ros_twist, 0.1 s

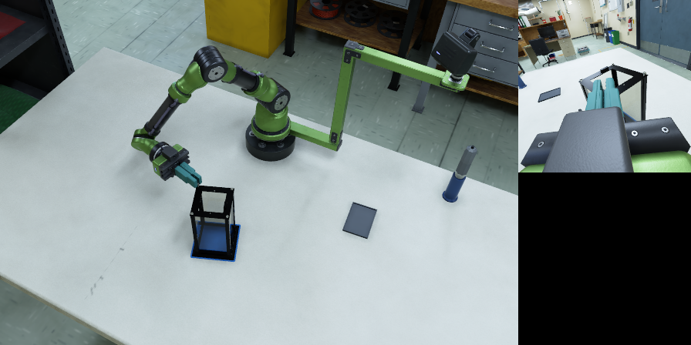R 404 -32 212, 25 97 0, 97 -25 0, 6. Camera 1149 536 1326, -58 -29 -76, -46 89 1

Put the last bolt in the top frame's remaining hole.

twist: {linear: {x: -0.003, y: -0.004, z: -0.003}, angular: {x: 0.00, y: 0.00, z: 0.00}}
gripper: {position: 0.004}
